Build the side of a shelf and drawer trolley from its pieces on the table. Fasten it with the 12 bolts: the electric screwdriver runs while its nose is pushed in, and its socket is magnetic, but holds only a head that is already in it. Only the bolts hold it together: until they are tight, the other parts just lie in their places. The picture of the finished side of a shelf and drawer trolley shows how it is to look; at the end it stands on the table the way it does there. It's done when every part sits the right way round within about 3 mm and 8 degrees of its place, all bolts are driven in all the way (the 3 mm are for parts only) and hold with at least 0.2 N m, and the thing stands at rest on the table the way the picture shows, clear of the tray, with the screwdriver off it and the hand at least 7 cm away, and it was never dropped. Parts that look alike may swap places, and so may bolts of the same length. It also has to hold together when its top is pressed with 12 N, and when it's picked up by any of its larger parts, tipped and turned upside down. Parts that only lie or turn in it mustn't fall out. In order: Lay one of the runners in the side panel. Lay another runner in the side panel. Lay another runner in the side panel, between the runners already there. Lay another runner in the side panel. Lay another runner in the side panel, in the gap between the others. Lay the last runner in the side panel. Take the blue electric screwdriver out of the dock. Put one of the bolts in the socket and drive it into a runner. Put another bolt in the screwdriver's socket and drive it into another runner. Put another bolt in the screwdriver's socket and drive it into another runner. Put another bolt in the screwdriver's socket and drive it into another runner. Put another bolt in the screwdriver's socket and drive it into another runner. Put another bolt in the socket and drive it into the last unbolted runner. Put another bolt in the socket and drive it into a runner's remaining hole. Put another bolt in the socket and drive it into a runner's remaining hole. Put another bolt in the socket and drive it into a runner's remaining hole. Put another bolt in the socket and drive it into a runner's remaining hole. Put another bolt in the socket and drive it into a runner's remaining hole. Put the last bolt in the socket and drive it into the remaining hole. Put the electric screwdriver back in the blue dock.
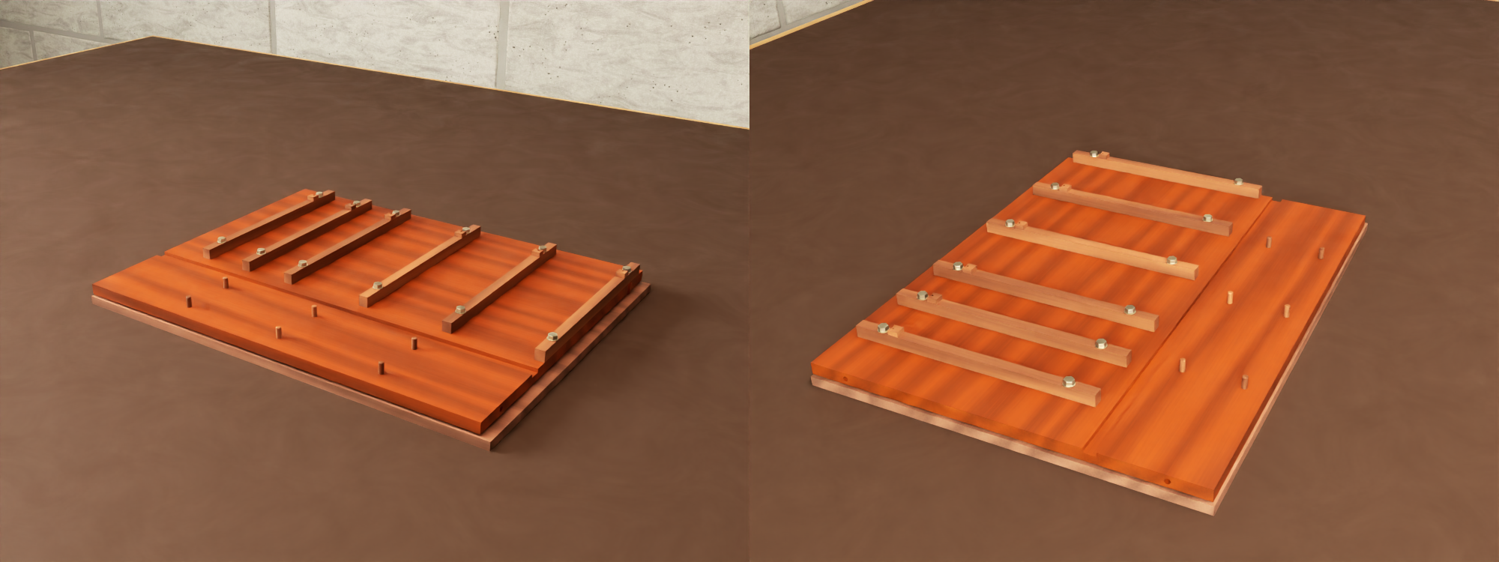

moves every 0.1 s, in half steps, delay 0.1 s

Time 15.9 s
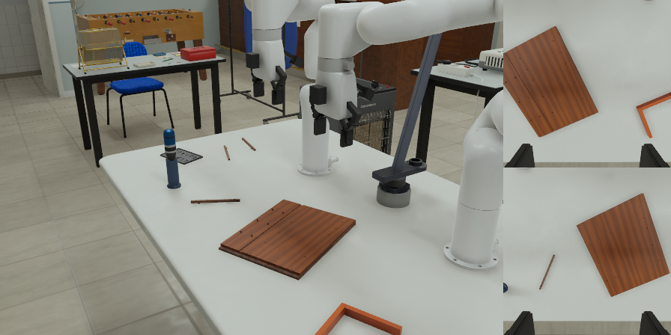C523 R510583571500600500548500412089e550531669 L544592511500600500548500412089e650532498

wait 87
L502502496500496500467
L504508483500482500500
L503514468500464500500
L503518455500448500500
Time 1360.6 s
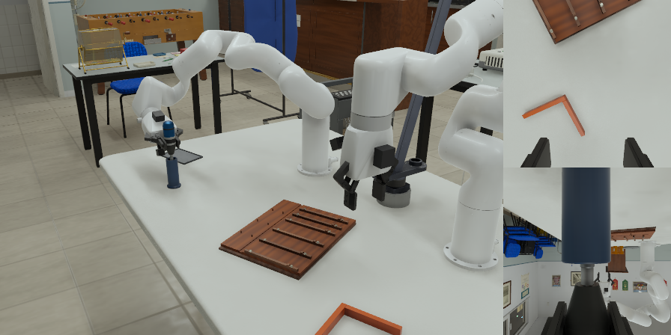C523 R431633625548525416586501550037e488567657 L555611473499600502588500548066e651532517

R498512501
R500510500
R500510500
R500510500
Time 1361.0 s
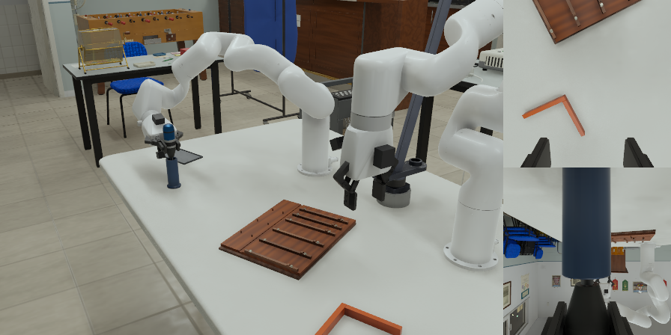C523 R431635625549525416586500550037e488568657 L555611473499600502588500548066e651532517

R500510500
R500508500
R500506500
R500504500
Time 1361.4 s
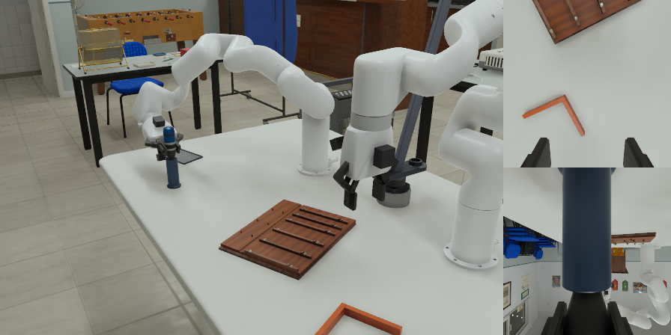C523 R431637625548526416586501550037e487569657 L555611473499600502588500548066e651532517

R500504500
R500504500
R500502500
R500502500
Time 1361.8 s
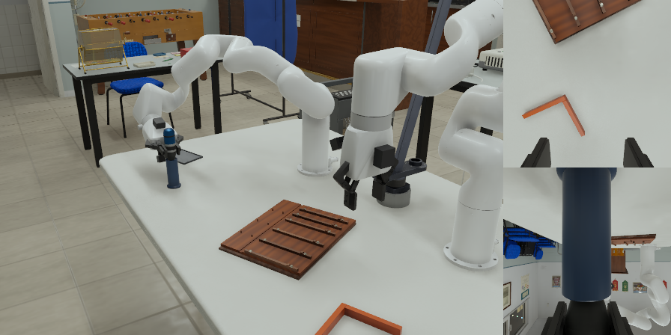C523 R431638625548525416586501550037e487570657 L555611473499600502588500548066e651532517

hold
R500502500
R500504503
hold
R500498500
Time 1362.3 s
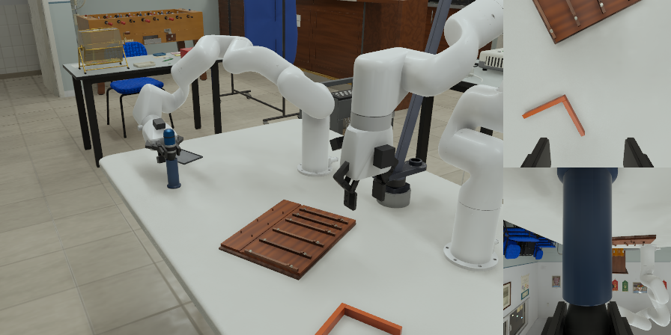C523 R431639625549525416586501550037e487570657 L555611473499600502588500548066e651532517

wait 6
R500500500500500500529
hold
hold
hold
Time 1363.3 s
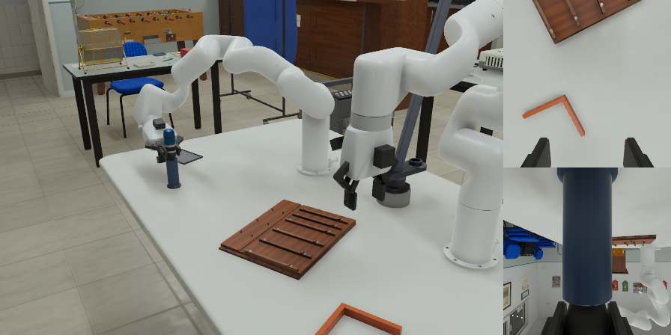C523 R431639625548526416586501550040e487570657 L555611473499600502588500548066e651532517

hold
hold
hold
hold
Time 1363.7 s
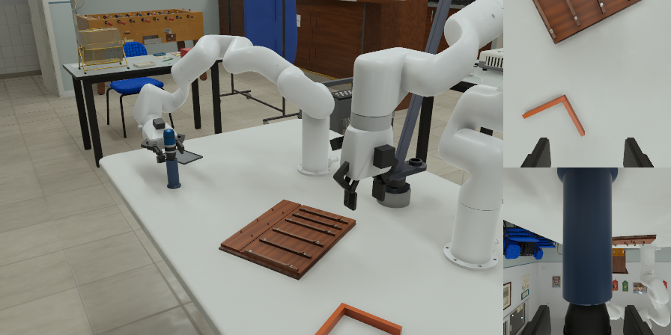C523 R431639625548526416586501550066e487570657 L555611473499600502588500548066e651532517

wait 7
R495496510
R486490526
R472484546
R461478561
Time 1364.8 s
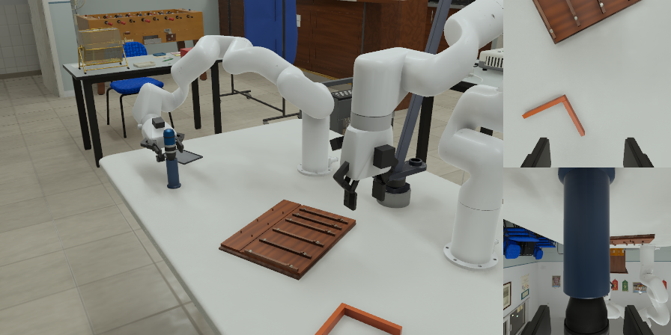C523 R429638629548526416587500550066e486573660 L555611473499600502588500548066e651532517

R459474568
R462474568
R468480555
R481488538
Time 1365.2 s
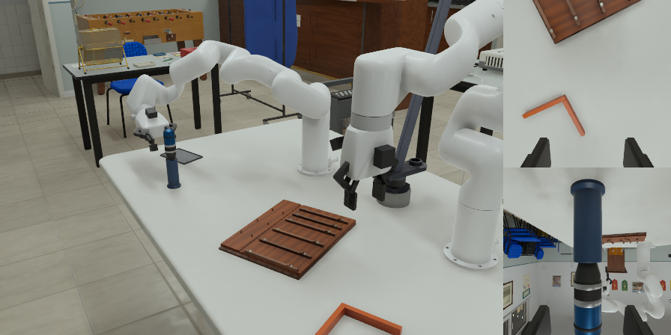C523 R421633641548526417586501550066e483583669 L555611473499600502588500548066e651532517

R489494518
R495498510
R498500501
hold
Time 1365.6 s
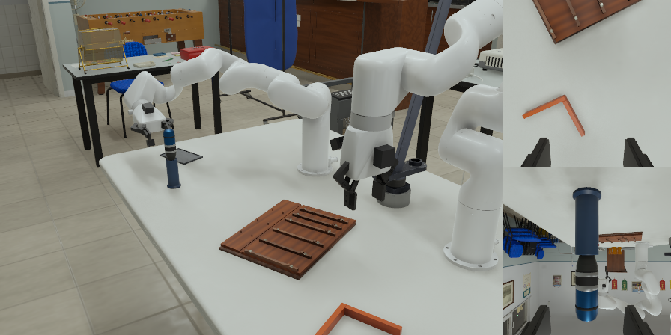C523 R418631647548526416586501550066e483592674 L555611473499600502588500547066e651532517

hold
hold
hold
hold
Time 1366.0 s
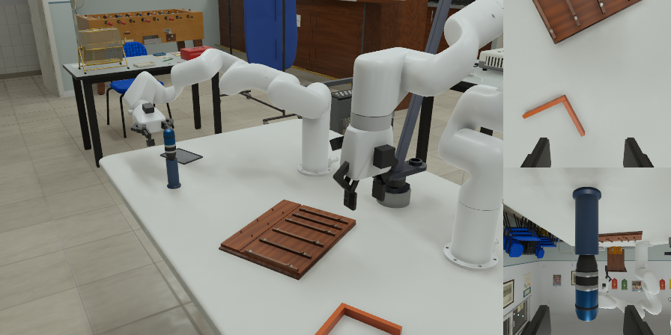C523 R418631647548526416586501550066e483593675 L555611473499600502588500548066e651532517

hold
hold
hold
hold
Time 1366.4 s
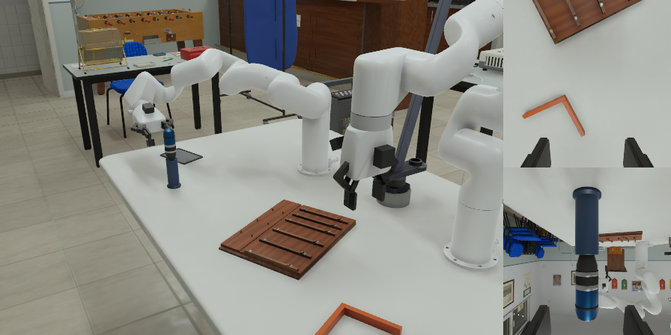C523 R418631647548526416586501550066e483593674 L555611473499600502588500548066e651532517

done
